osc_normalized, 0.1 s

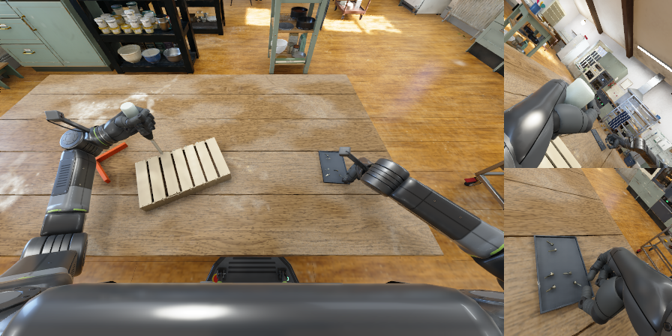R 406 -345 783, 11 13 -98, 74 -67 0, 2, tips 18 34 106, 18 60 108, 7 44 74, -10 40 66, -21 39 59. L 475 287 983, -26 -96 7, -96 25 -14, 0, tips 35 -63 103, 20 -36 70, 6 -35 70, -9 -30 66, -21 -29 65. Base. Head 0 53. Camera 104 0 1322, 53 0 -85, 0 -100 0

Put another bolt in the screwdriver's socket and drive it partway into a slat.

[0.000, 0.000, 0.000, 0.000, 0.000, 0.000, 0.94, 0.000, 0.000, 0.000, 0.000, 0.000, 0.000, 0.000, 0.000, 0.000, 0.000, 0.000, 0.000, 0.000, 0.000, 0.000, -0.005, 0.000, -0.001, 0.000, 0.000, 0.000, 1.00, 0.000, 0.000, 0.000, 0.000, 0.000, 0.000, 0.000, 0.000, 0.000, 0.000, 0.000, 0.000, 0.000, 0.000, 0.000, 0.000, 0.000, 0.000, 0.000, 0.000]
